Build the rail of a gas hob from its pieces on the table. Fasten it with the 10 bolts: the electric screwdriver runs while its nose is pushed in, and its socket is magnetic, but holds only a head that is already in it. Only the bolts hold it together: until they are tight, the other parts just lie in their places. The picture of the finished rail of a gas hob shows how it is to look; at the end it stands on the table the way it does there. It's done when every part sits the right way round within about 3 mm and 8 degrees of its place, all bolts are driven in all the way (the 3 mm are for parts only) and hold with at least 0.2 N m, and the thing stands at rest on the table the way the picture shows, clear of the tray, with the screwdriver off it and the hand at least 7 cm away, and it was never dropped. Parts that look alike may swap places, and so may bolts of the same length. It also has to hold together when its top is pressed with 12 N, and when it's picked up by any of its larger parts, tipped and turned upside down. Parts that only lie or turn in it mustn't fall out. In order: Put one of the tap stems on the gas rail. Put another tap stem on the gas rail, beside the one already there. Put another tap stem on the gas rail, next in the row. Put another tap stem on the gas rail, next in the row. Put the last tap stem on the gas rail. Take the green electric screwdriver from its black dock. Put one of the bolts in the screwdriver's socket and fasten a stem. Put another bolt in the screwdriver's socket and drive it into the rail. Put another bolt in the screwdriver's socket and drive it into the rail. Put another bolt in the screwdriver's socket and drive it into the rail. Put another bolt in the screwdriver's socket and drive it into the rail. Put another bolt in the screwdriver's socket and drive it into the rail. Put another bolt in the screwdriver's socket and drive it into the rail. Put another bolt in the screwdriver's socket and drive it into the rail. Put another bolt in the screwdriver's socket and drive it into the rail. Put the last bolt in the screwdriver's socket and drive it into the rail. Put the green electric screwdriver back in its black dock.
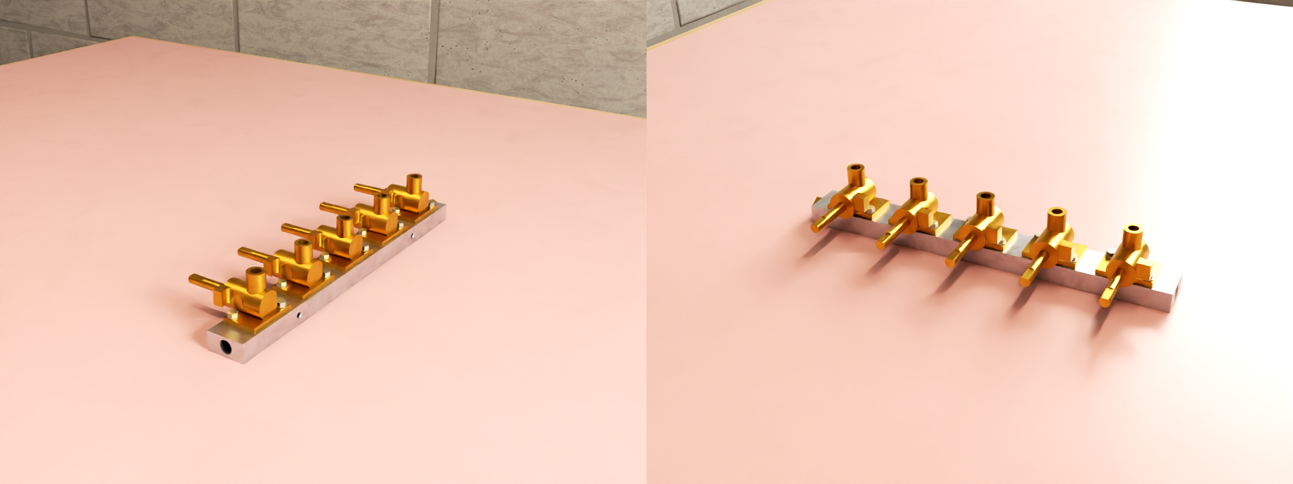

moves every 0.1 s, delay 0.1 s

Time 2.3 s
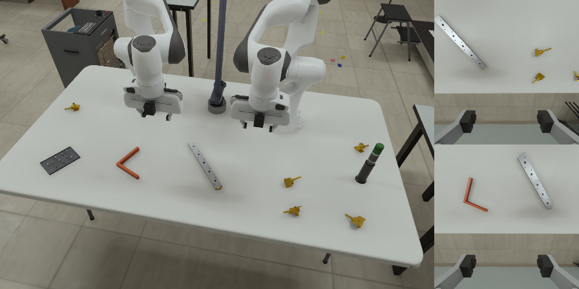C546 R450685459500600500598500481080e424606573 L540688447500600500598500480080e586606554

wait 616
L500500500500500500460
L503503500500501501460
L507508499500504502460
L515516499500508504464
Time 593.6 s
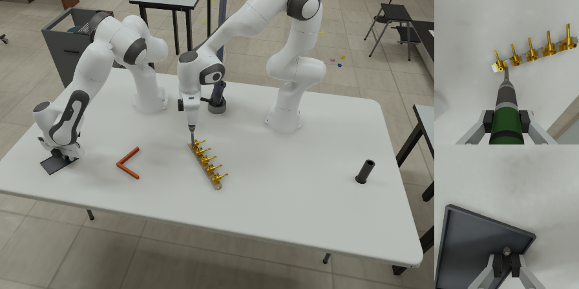C546 R339768481508599493594490467012e414638514 L478719496499600500513500401032e573608536

R500501500 L500502500
R500501500500500500488 L500502500
hold
hold
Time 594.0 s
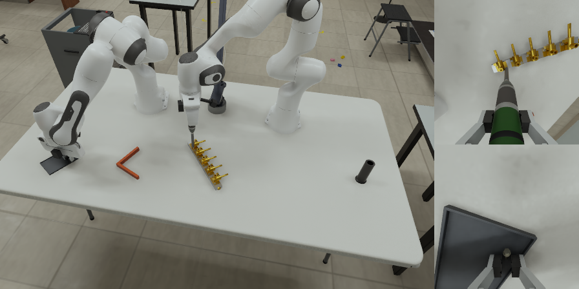C546 R339769481508599493594490467012e414639514 L478720496499600500513500401032e573608535

R499502501500500500500 L500500500
hold
hold
hold
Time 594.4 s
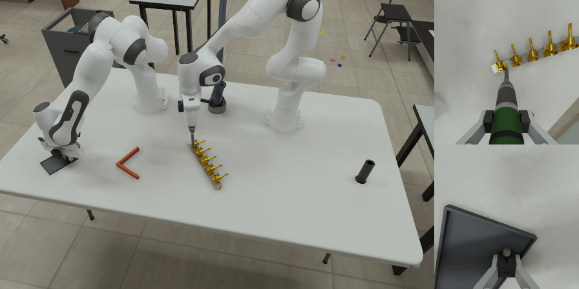C546 R338769481508599493594490467003e413639514 L478720496499600500513500401032e573608535

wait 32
R501497500 L500500500
R501490500 L500502500
R505481499500502498500 L500504500
R513473497500504496500e510481515 L500505500
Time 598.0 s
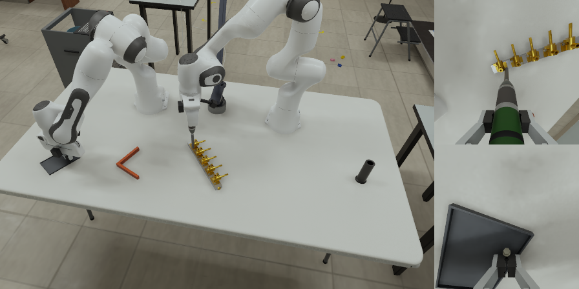C546 R339766481508599493594490466003e414637515 L478721496499600500513500401032e573608534

R527472495500509491500 L500504500
R542476492501514485500 L501504500
R552482491502517481500 L501505500
R556486490503518480500e506483519
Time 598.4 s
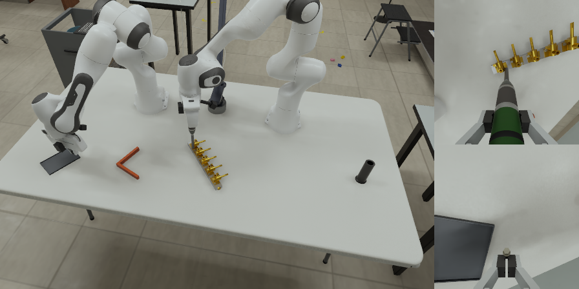C546 R352755479522597490584476452003e417628523 L478722496499600500513500401032e572609533

R556487489504518480500
R556487489505518479500
R556486489507517479500
R556487490508516479500e502492511
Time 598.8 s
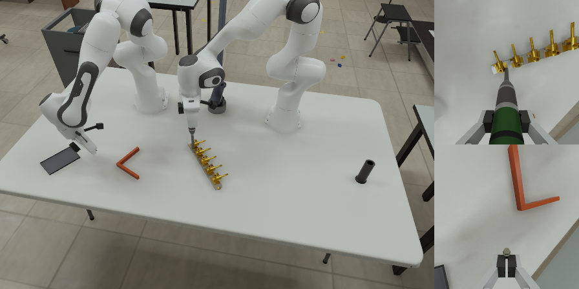C546 R375749474546588487558459429003e419621531 L478722496499600500513501401032e572609532

R556486489508515479500 L501504500
R556486489509515478500
R555486489510514478500
R556487490511513478500
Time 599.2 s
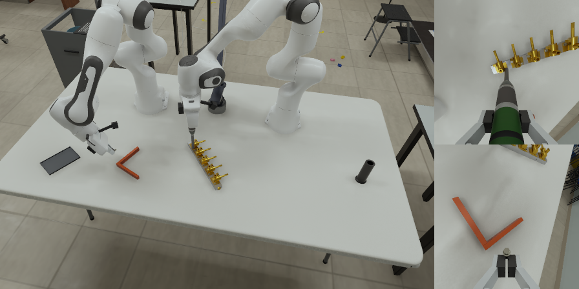C546 R399743470567572484526457414003e419618536 L478722496499600500513501401032e572609532

R556486489512513478500e507500500
R557486489513512478500
R556487489514510478500
R555486489514509478500
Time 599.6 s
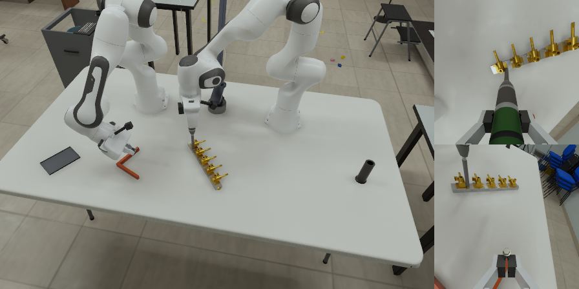C546 R422738465584552482498471404003e422618536 L478722496499600500513501401032e572609532

R552487490514508479500 L500503500
R547489492513506481500 L500504500
R536492494510504485500
R523494496506503490500
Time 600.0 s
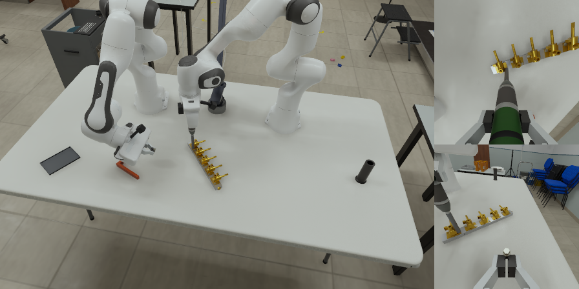C546 R443733461593531481482494402003e424619534 L478723496500600500513500401032e572609532

R512497497503502495500
hold
hold
L501504500
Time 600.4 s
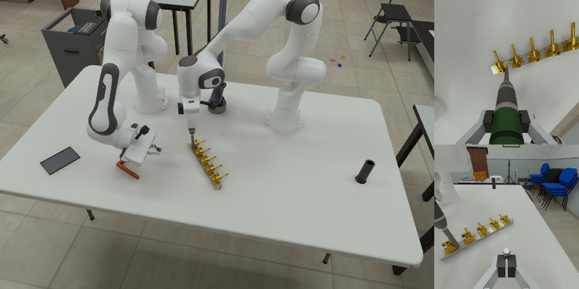C546 R447732460595525480480499402003e425620533 L478723496500600500513500401032e572609531

R500500500
hold
hold
hold
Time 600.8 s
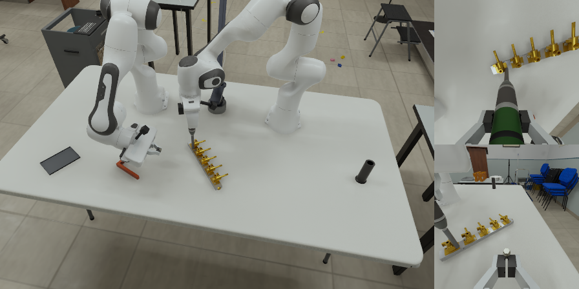C546 R447732460595525480480499402003e425620533 L478723496499600500513500401032e572609531

hold
hold
hold
hold
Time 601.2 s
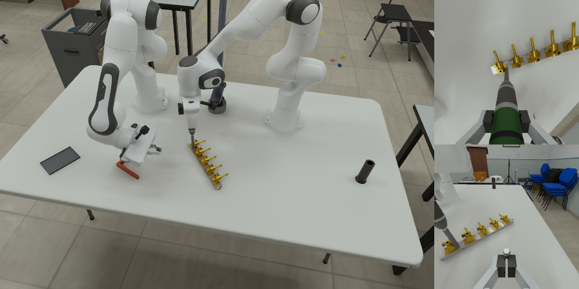C546 R447732460595525480480499402003e425620533 L478723496499600500513500401032e572609531

L501503500
hold
hold
hold
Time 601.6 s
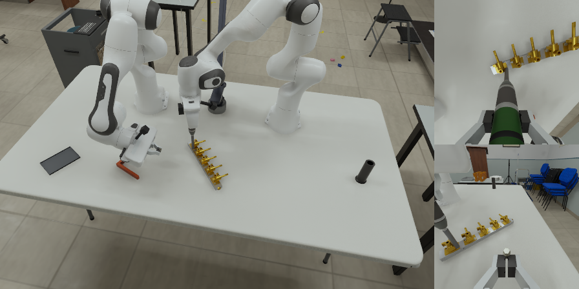C546 R447732460595525480480499402003e425620533 L478723496499600500513500401032e572609531

hold
hold
L500503500
hold
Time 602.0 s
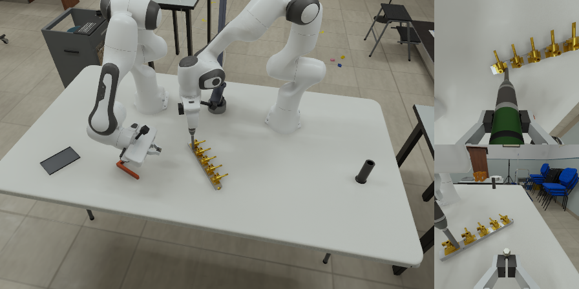C546 R447732460595525480480499402003e425620533 L478723496499600500513500401032e572609531

hold
L501503500
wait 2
L501500500
L501497500
L500494500
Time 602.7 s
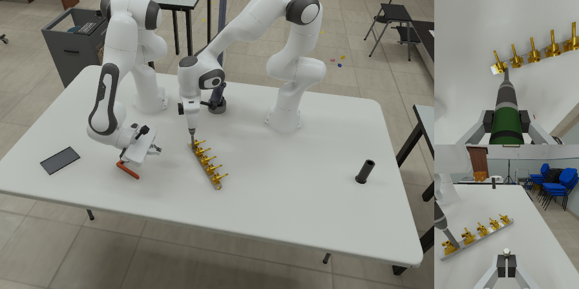C546 R447732460595525480480499402003e425620533 L478723496499600500513501401032e572609532

L500491500
L499485500
L499482500
L500482500
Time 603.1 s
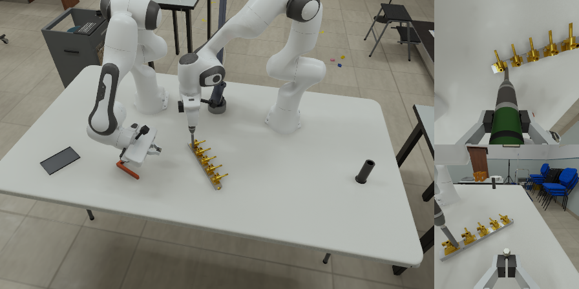C546 R447732460595525480480499402003e425620533 L478719496499600500513501401032e573608537

L500482500
L500484500
L500487500
L501491499
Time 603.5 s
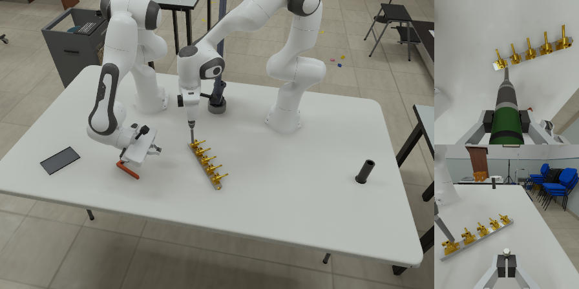C546 R447732460595525480480499402003e425620533 L478712497499600500513501401032e574607542

L501494499
L500496500
hold
hold
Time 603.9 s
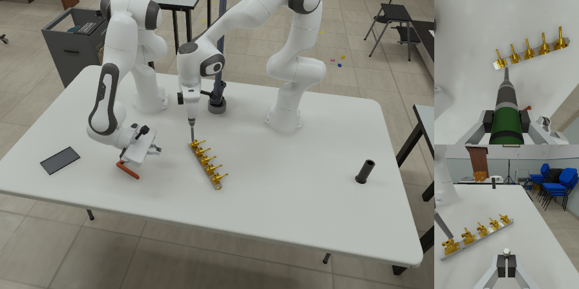C546 R447732460595525480480499402003e425620533 L479710496499600500513500401032e575607544

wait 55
L500497500
L500493500
L497487497500501500500
L492481491500504500500
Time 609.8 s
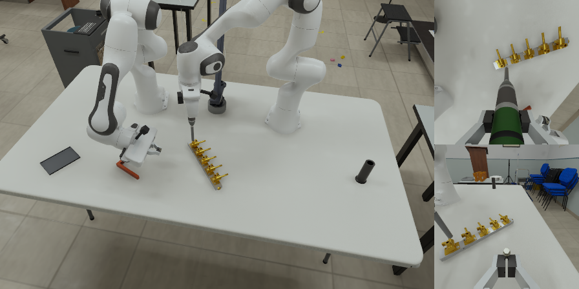C546 R447732460595525480480499402003e425620533 L479709496499600500513500401032e575607545

L486476483500508500500
L479473475500513500500
L474472469500515500500
L472471467500516500500
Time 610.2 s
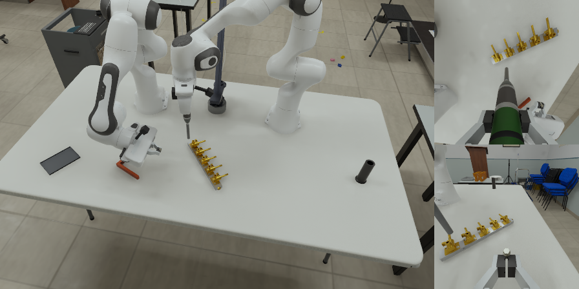C546 R447732460595526480480499402003e425620533 L473699490499600500501500400032e574607540

L471472467500517500500
L470473467500517500500e488516452
L470475467500516500500
L472476466500516501500
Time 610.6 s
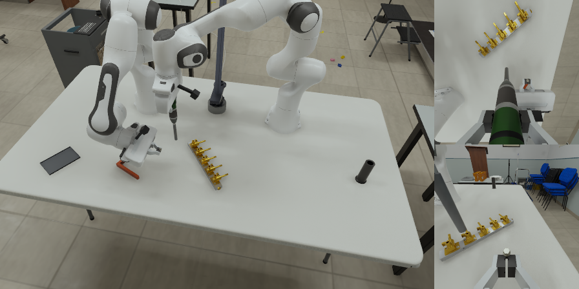C546 R447732460595526480480499402003e425620533 L461687476500600500475500403032e570612520

L474482470500515501500
L480493476500512500500
L486503485500508500500
L493508493
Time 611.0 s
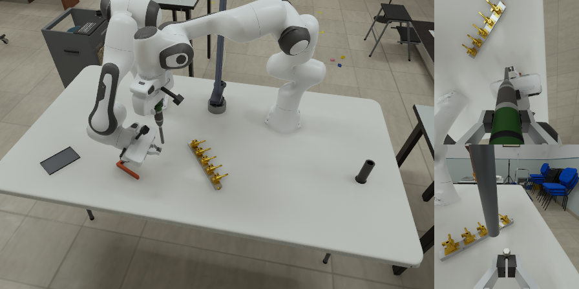C546 R447732460595526480480499402003e425620533 L450680463500600501455501411032e562622506

L497508499
L499505501
hold
hold
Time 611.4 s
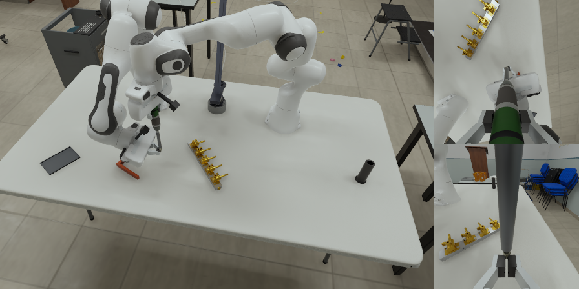C546 R447732460595525480480499402003e425620533 L448684461500600501452501412032e560624504

hold
R500499500
hold
hold
hold
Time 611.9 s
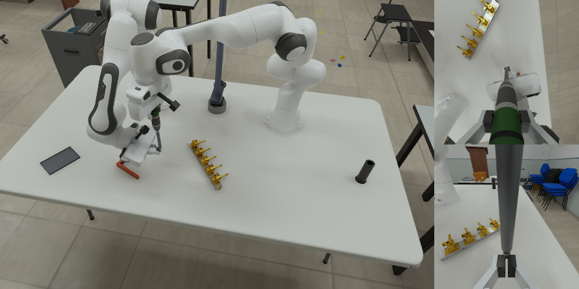C546 R447732460595525480480499402003e425620533 L449684461500600501453501412032e560624504

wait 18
L499500500
L499501500
hold
L500501500
L500501500
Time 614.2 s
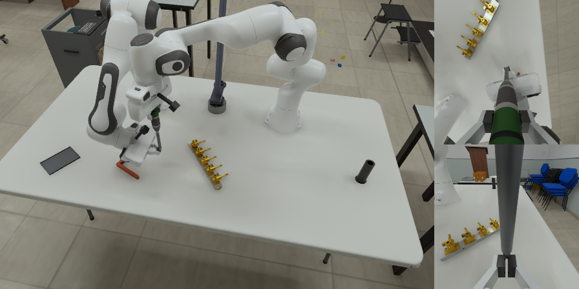C546 R447732460595525480480499402003e425620533 L448684461500600501453501412032e560624503

L500502500
L500502500
L500502500
L500501500
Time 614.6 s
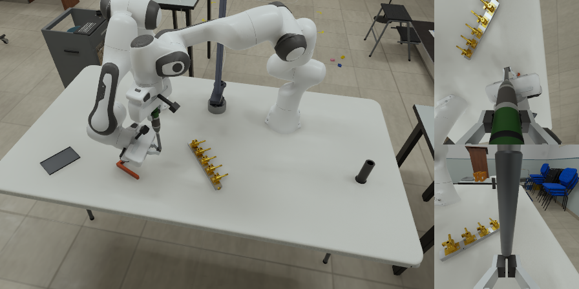C546 R447732460595525480480499402003e425620533 L448686461500600501453501412032e560624503

L500501500
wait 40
R500501500500500500514
R500501500500500500509
hold
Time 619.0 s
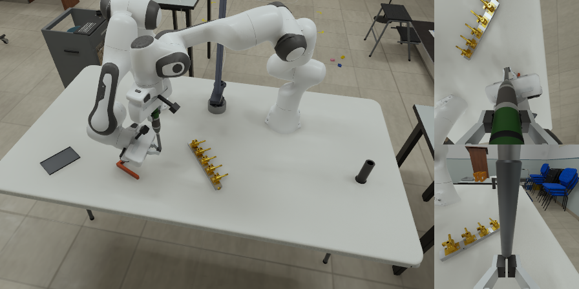C546 R447732460595525480480499402003e425620533 L448686461500600501453501412032e560624503

hold
hold
hold
R497500501
R491500502e501501498
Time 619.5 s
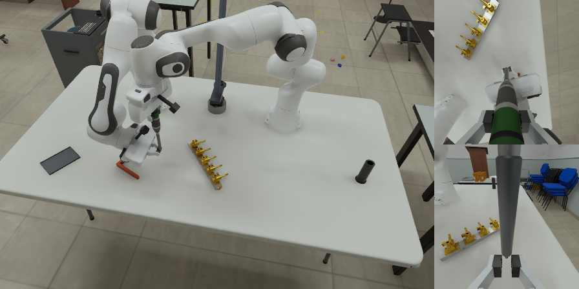C546 R447732460595525480480499402012e425620533 L448686461500600501453501412032e560624503

R480499504499499502500
R468499506498499505500
R459498507495497513500 L502500502
R457498508491494522500 L505502507
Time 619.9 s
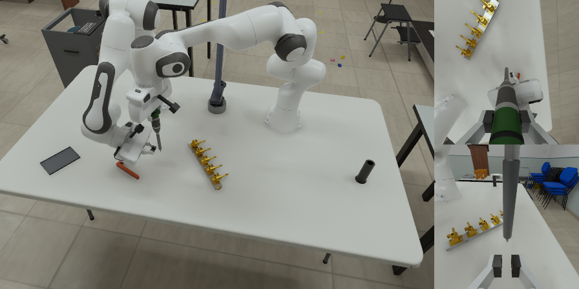C546 R437732462593530481481496402012e422619535 L448686461500600501453501412032e561624503

R460496507489491529500 L510504515
R463496506489489531500 L517508525
R466495504490487532500 L523510534
R466496504491486532500 L527513540
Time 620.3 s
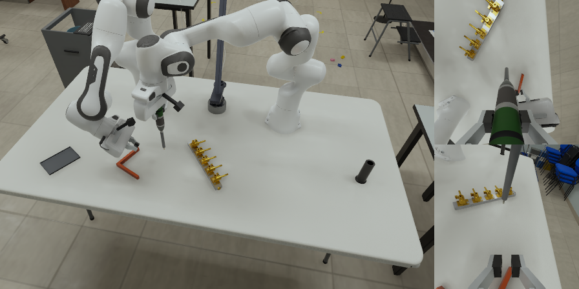C546 R422730465580558485497478403012e418613545 L453688467499600501453500412032e564619508

R466496504492485531500 L529514542
R465495505494483531500 L530514543
R466494505496482531500 L530514543
R466493504497481530500 L530515542
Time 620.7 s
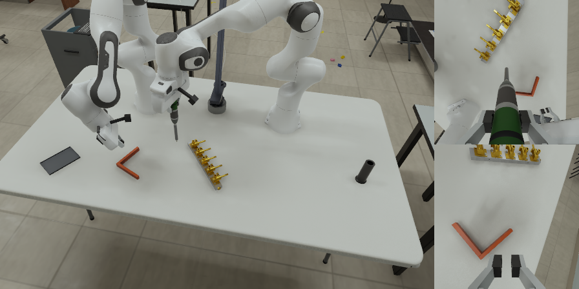C546 R408729467550586491530473409012e412608557 L464694485499600501453500412032e572610527

R467494504499482528500 L529519539
R469494503500483526500 L526524536
R476495503501486521500 L519529527
R484497502501491514500 L511532515
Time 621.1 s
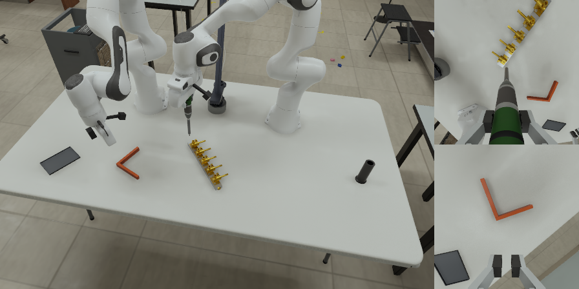C546 R393726469510599498564492423012e408607564 L477705503499600501452500412032e576607554

R492498501501495508500 L505529505
R497499500 L501521501
L499512500
hold
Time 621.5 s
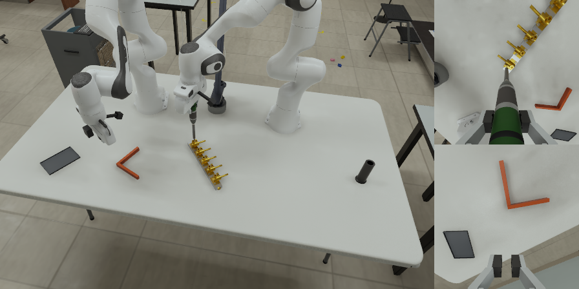C546 R390725470500600500569500428012e407607565 L479715505500600501453501412032e574607548

hold
hold
hold
hold
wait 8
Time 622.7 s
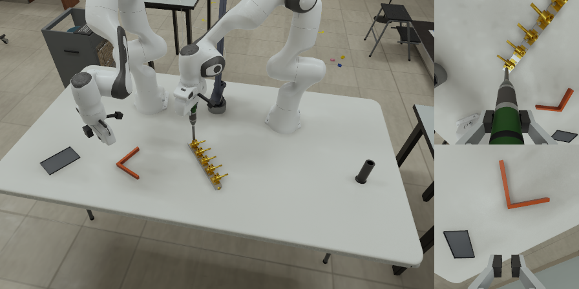C546 R390725470500600500569500428012e407607565 L479717505500600501452501412032e574607547

hold
hold
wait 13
L500501500
L499502499
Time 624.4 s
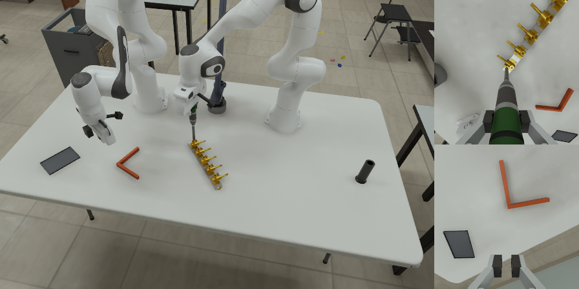C546 R390725470500600500569500428012e407607565 L479717505500600501452501412032e574607546

L500502499
L500502500
L500503500
L500503500
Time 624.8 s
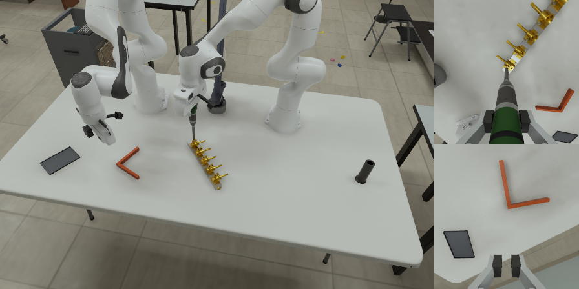C546 R390725470500600500569500428012e407607565 L479718505499600501452501412032e574607545

L500502500
L500502500
L500502500
L500502500
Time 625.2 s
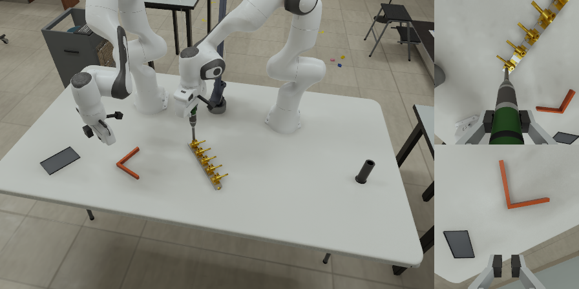C546 R390725470500600500569500428012e407607565 L479719505500600501452501412032e573607543

hold
L500500500
L500500500
hold
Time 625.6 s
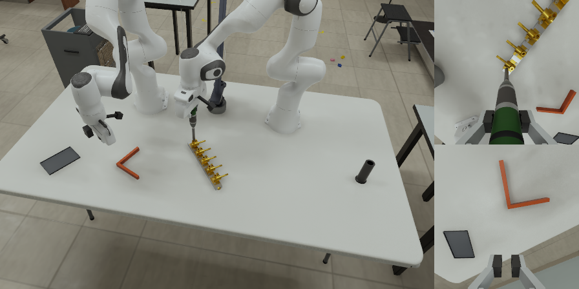C546 R390725470500600500569500428012e407607565 L479720505499600501452501412032e573608542

hold
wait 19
L499501500
L499503499
L500504499
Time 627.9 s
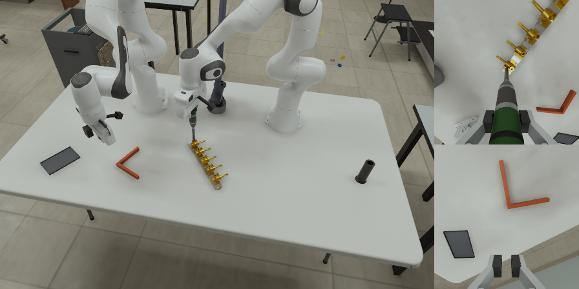C546 R390725470500600500569500428012e407607565 L479720505499600501452501412032e573608542

L500505500
L500504500
L500505500
hold
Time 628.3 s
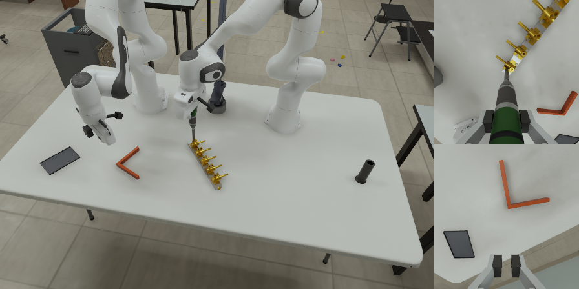C546 R390725470500600500569500428012e407607565 L479722505500600501452501412032e573608539

hold
hold
hold
hold
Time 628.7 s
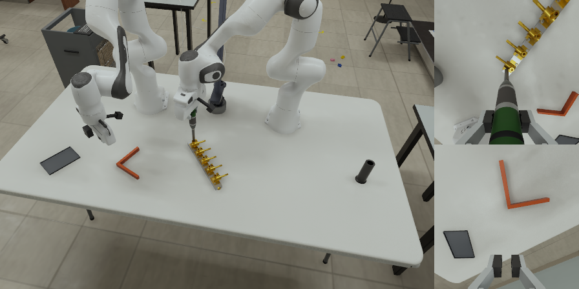C546 R390725470500600500569500428012e407607565 L479722505500600501453501412032e573608538

L501503500
L501504500
hold
hold
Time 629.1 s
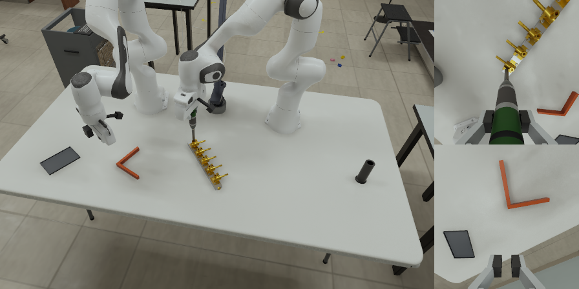C546 R390725470500600500569500428012e407607565 L479722505500600501453501412032e573608538

hold
hold
hold
hold
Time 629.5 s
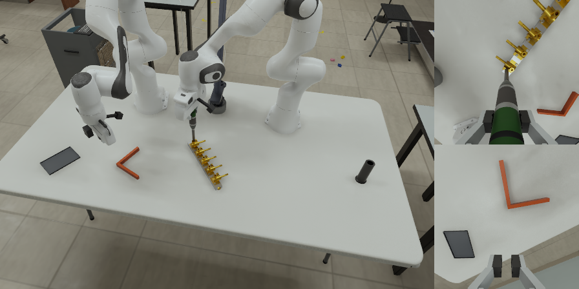C546 R390725470500600500569500428012e407607565 L479723505500600501453501412032e573608538

hold
hold
L501504500
hold
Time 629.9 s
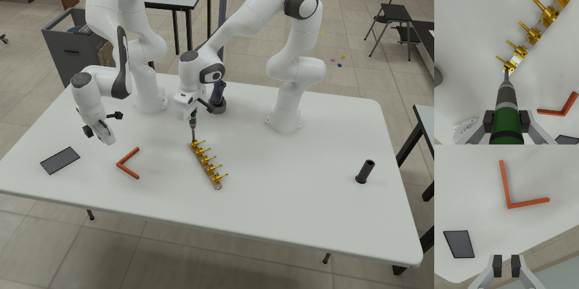C546 R390725470500600500569500428012e407607565 L479723505500600501453501412032e573608538

hold
hold
hold
hold
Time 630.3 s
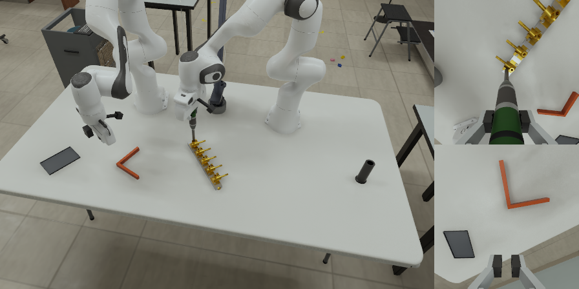C546 R390725470500600500569500428012e407607565 L479723505500600501453501412032e573608538

hold
L500503501
hold
L501503500
